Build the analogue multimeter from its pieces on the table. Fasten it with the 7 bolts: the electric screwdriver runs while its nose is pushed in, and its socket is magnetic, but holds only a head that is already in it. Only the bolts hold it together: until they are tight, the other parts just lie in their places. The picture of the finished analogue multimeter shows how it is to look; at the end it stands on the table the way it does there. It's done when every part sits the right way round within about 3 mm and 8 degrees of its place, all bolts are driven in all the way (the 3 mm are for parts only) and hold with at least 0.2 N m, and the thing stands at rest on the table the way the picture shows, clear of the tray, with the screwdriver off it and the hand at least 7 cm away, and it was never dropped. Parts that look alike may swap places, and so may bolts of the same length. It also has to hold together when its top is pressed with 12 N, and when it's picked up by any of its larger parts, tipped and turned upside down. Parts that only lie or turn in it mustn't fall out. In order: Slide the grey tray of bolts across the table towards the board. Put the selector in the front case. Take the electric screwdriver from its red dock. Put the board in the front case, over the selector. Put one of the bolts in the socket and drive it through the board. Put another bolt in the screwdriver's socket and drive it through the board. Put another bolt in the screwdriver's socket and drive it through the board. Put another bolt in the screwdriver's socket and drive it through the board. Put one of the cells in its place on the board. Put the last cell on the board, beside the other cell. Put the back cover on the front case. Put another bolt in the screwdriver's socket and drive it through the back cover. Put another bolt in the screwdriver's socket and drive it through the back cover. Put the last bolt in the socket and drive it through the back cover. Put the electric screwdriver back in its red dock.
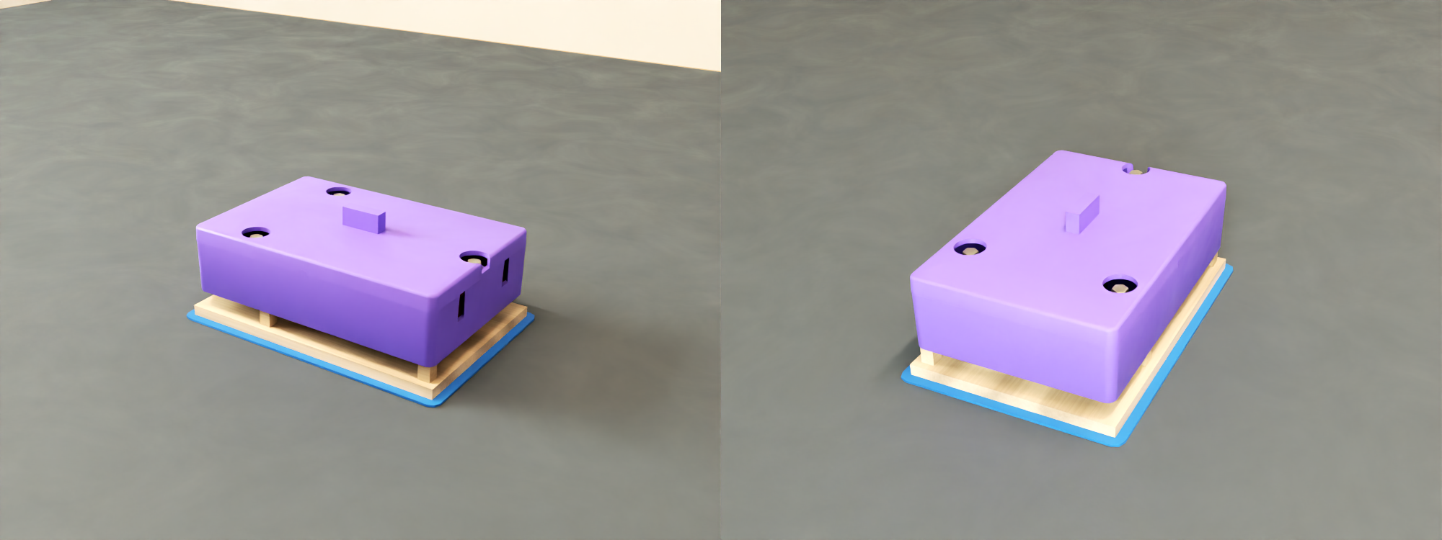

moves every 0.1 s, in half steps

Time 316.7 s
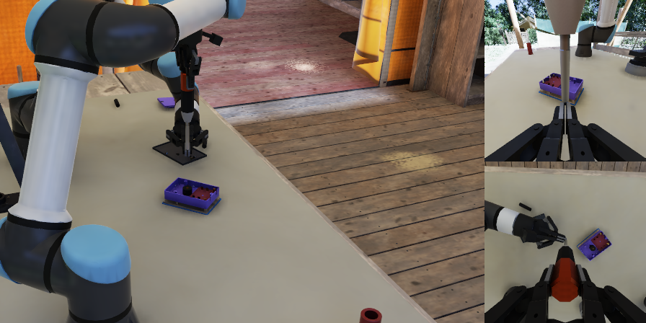C527 R469646656500600500542500409033 L469699659508526404400500492001

hold
hold
R500498500500500500500
hold
hold
R500496500
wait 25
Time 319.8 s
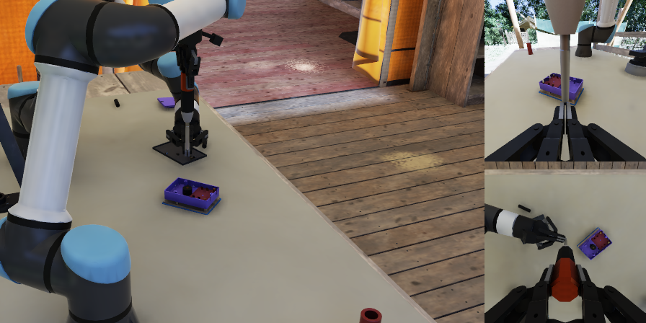C527 R469646656500600500541500409033 L469699659508526404400500492001

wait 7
L500500500500500500514
L500500500500500500504
hold
R500492500 L499500506
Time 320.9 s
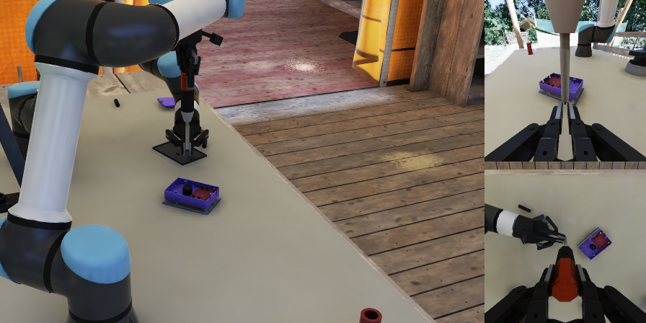C527 R469646656500600500541500409033 L469699659508526404400500492011

R501486498 L498498514502500501500
R507484479 L498496519508498506500
R517486457 L497496521519496511500
R525494439 L494498524527496514500
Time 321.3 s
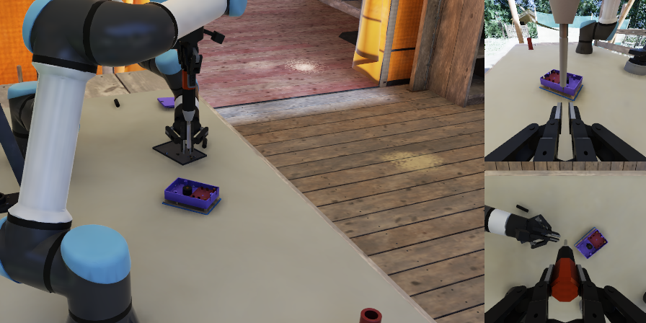C527 R471644651500600500541500409033 L469698662508532406400497491010

R531506426 L493500525530496516500
R532516424 L493502525532494517500
R530520428 L492502527535494516500
R524526441 L490502526535492516500
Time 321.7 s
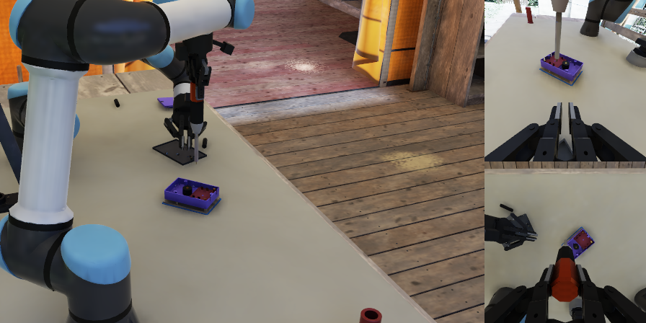C527 R478647636500600500541500409033 L467699668506554416402488485010

R520528456 L490502526533490515500
R510524474 L490504526533490515500
R506518487 L488506527534490513500
R502510496 L489504526534490513500
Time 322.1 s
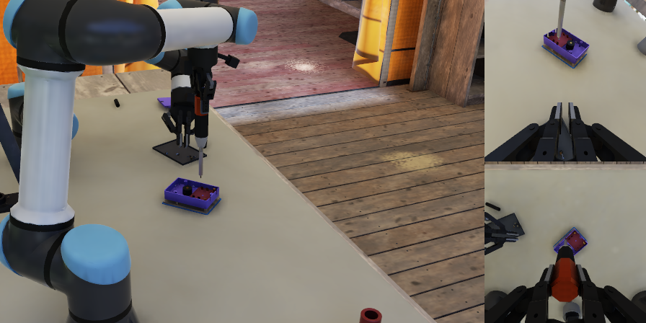C527 R481653629500600500541500409033 L465700674505573432405482474010

R500502500 L489504524534490513500
L488506523534488513500
L489506526533488510500
L489504526533488510500
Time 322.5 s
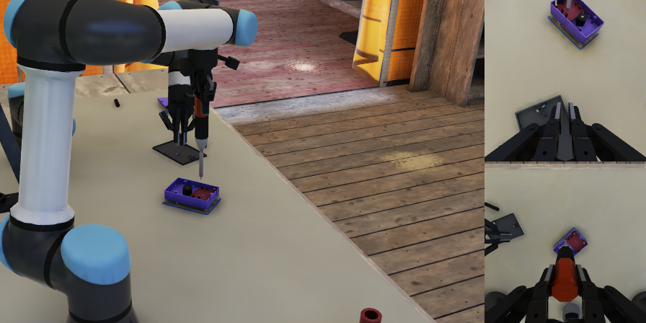C527 R481653629500600500541500409033 L462701680503587451410481461010

L486506527533486508500
L486508527533486508500
L489510526533486508500
L489512524534486507500
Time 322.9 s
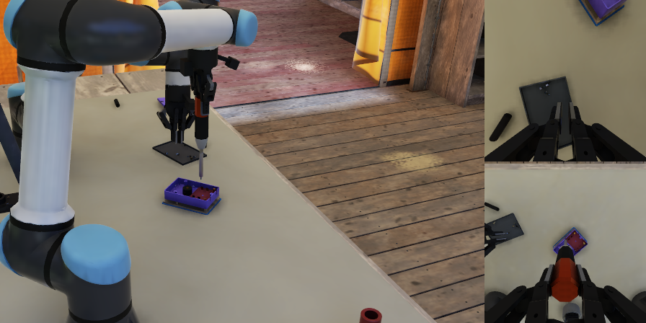C527 R481653629500600500541500409033 L460702685501596474416486448010

L489514519534486507500
L493514516531488505500
L495518511527490503500
L498516505521492503500
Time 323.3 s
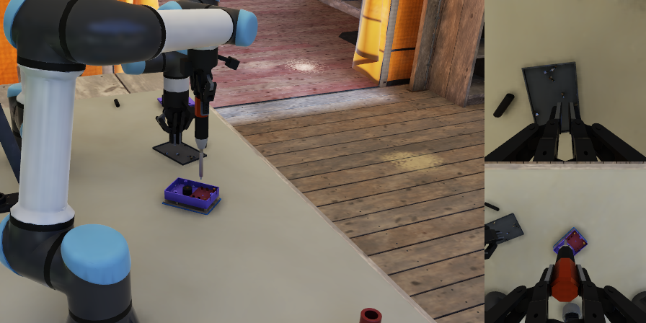C527 R481653629500600500541500409033 L458706689499600496422496438010

L498510504514494502500
L499504502
L498502499503500499500
hold
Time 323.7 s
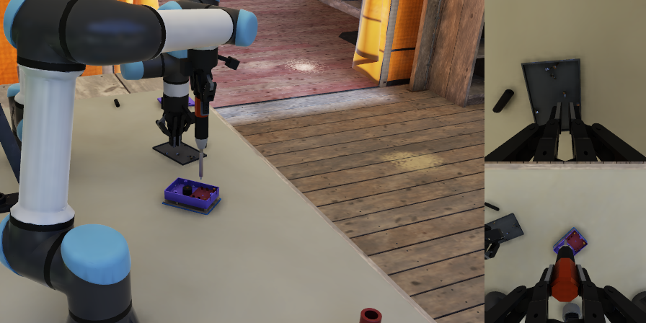C527 R481653629500600500541500409033 L458707690498600502423500436010

L500500500
hold
hold
hold
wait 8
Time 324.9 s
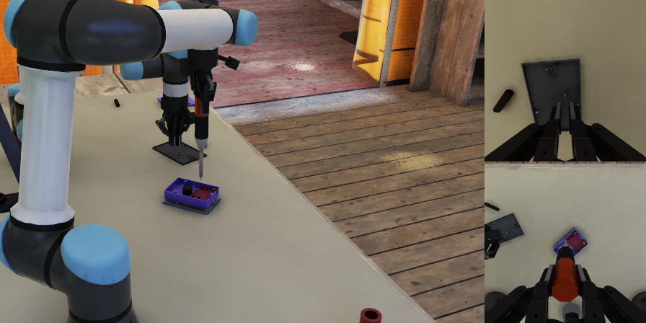C527 R481653629500600500541500409033 L458707690498600502423500436010

hold
hold
hold
hold
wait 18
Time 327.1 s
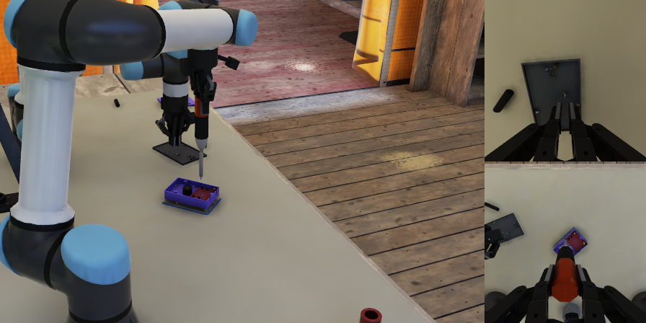C527 R481653629500600500541500409033 L458707690498600502423500436010

hold
hold
hold
hold
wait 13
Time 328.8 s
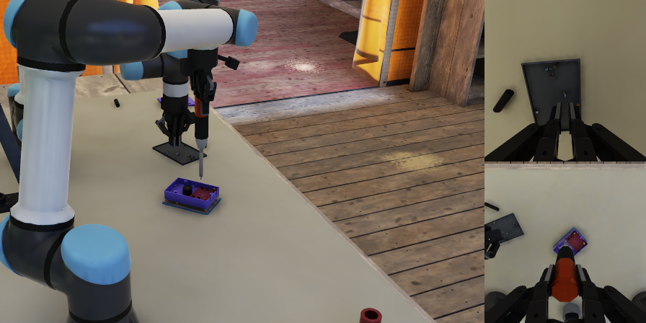C527 R481653629500600500541500409033 L458707690498600502423500436010

hold
hold
hold
hold
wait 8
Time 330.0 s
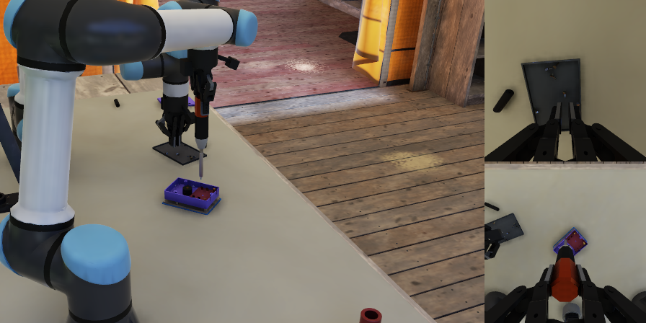C527 R481653629500600500541500409033 L458707690498600502423500436010

hold
hold
hold
hold
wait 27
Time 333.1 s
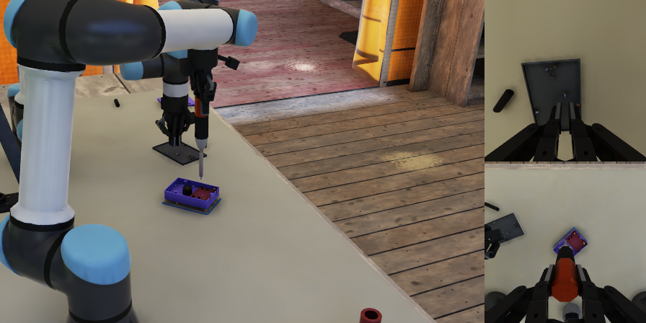C527 R481653629500600500541500409033 L458707690498600502423500436010

hold
hold
hold
hold
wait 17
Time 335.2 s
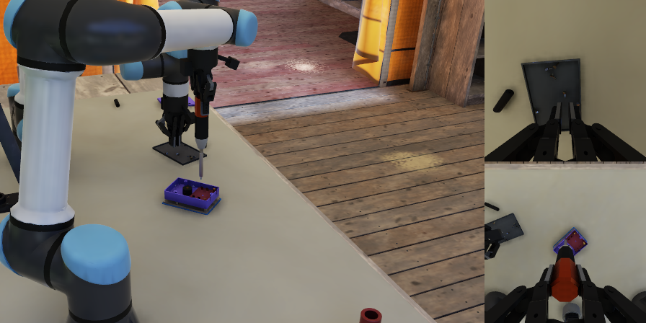C527 R481653629500600500541500409033 L458707690498600502423500436010

hold
hold
hold
hold
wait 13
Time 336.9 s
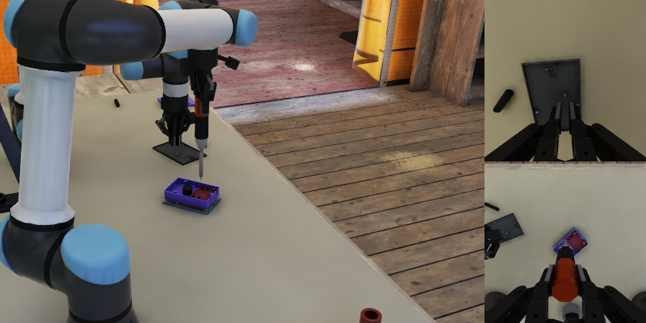C527 R481653629500600500541500409033 L458707690498600502423500436010

hold
hold
hold
hold
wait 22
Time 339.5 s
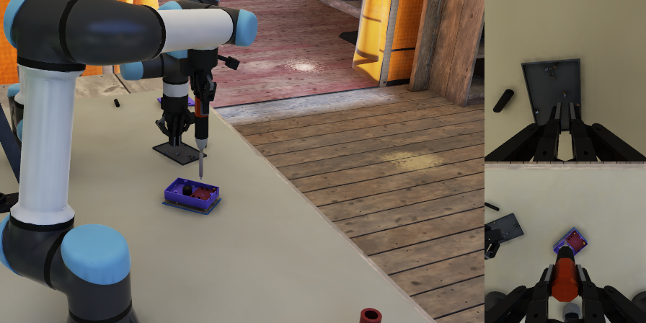C527 R481653629500600500541500409033 L458707690498600502423500436010

R500502500
R499510497
R500516496
R500516496
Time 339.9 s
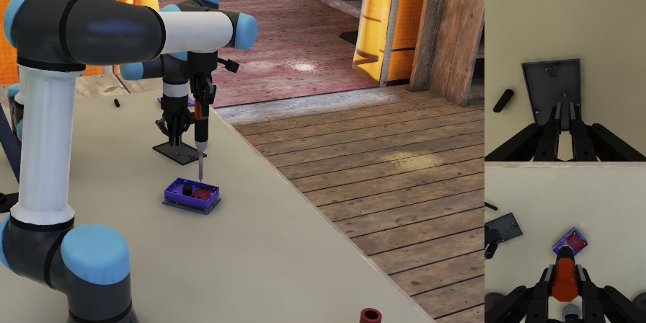C527 R481656629500600500541500409033 L458707690498600502423500436010

R499514497
R498510499
R498506499498500499500
R498504499
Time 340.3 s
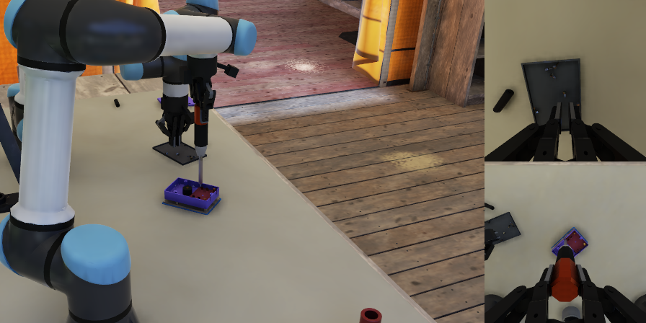C527 R480658628500600499541499409033 L458707690498600502423500436010

R500504500
R502502501
R502502501
R500502500
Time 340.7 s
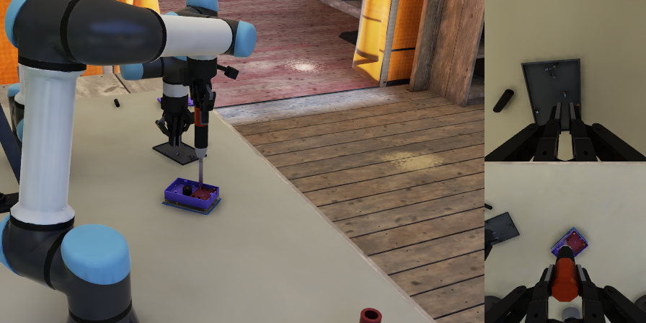C527 R480660628501600499541499409033 L458707690498600502423500436010

hold
R500502500
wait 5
R499498502
R498498504
R498498505
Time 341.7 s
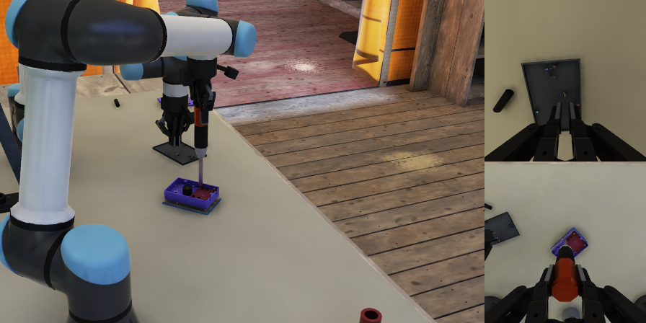C527 R480660629501600499541498409033 L458707690498600502423500436010

hold
R501498503
R502498501
R502500496
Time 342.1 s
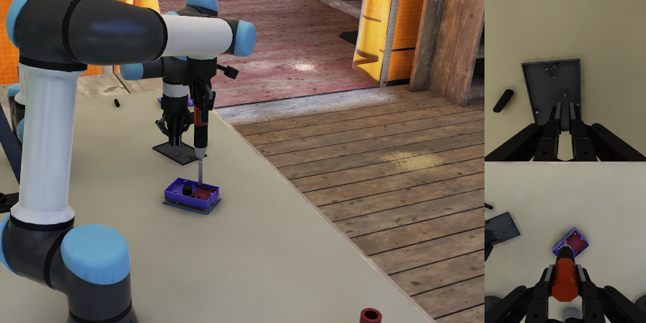C527 R480660629500600499541499409033 L458707690498600502423500436010

R501502494
hold
hold
hold
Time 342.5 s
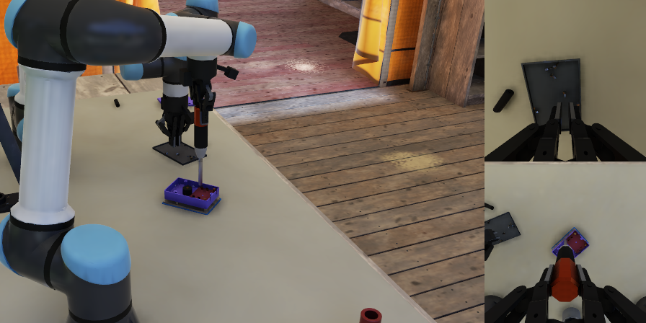C527 R480660629500600500541500409033 L458707690498600502423500436010

R501502498
hold
hold
R502500496
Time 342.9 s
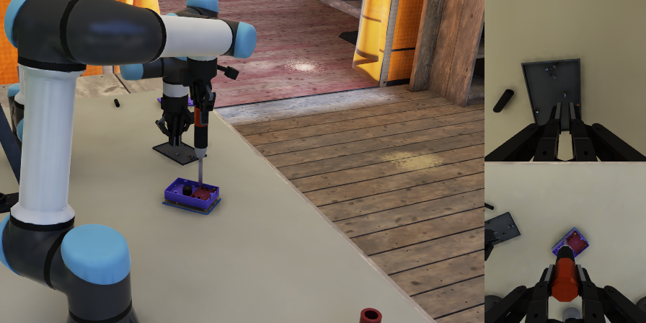C527 R480660628500600500541500409033 L458707690498600502423500436010

R504498495
R504496495
hold
R502498496
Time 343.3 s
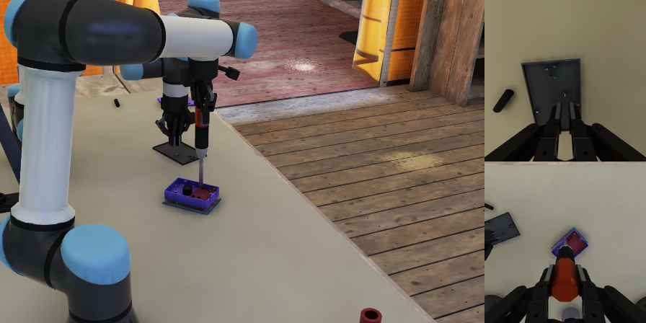C527 R481660628500600500541501409033 L458707690498600502423500436010

R501500498
R499500502
R498502505
hold
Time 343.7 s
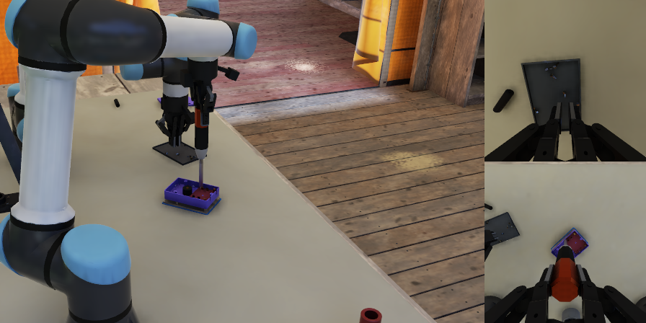C527 R481660628500600500541500409033 L458707690498600502423500436010

hold
hold
hold
hold
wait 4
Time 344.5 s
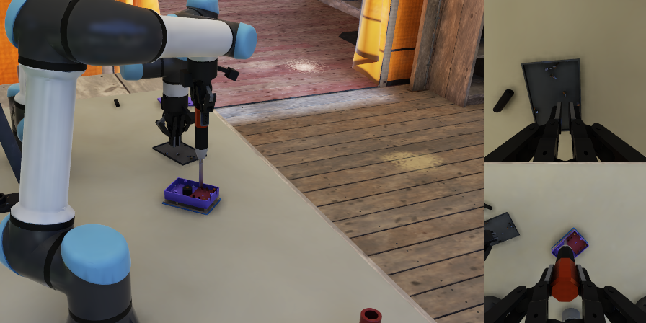C527 R481660628500600500541499409033 L458707690498600502423500436010

hold
hold
hold
hold
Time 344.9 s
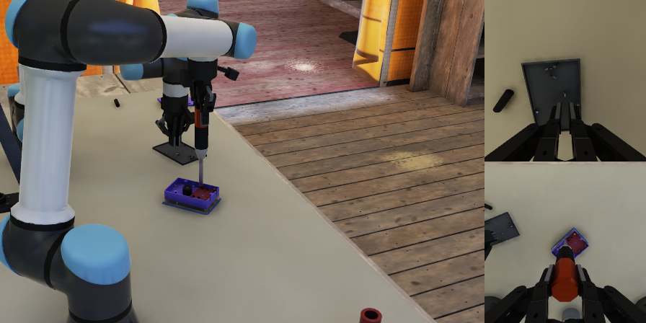C527 R481660628500600500541499409033 L458707690498600502423500436010

hold
hold
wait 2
R500498500
R500502500
